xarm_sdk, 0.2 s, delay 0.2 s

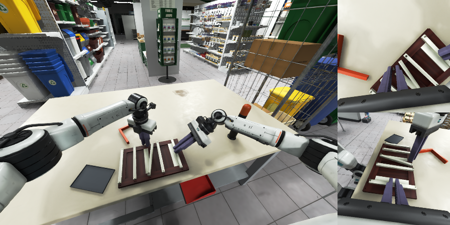R 466 -154 38, 2 75 -67, 100 -3 0, 8. L 549 -9 35, 0 0 -100, -65 -76 0, 14. Base. Head -16 38. Camera 153 -24 537, 76 -22 -61, -27 -96 0
right.set_servo_cartesian([466.1, -154.2, 38.0, 179.8, -48.3, 88.6])
right.set_gripper_position(56)
left.set_servo_cartesian([549.4, -9.0, 34.6, 179.9, 0.1, -40.7])
left.set_gripper_position(94)
base.move(0.0, 0.0, 0.0)
head.move(-15.9, 37.9)

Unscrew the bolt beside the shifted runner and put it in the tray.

right.set_servo_cartesian([465.4, -154.8, 35.1, 180.1, -48.0, 88.4])
right.set_gripper_position(61)
left.set_servo_cartesian([550.1, -9.2, 35.0, 179.7, -0.2, -87.4])
base.move(0.0, -0.1, 0.0)
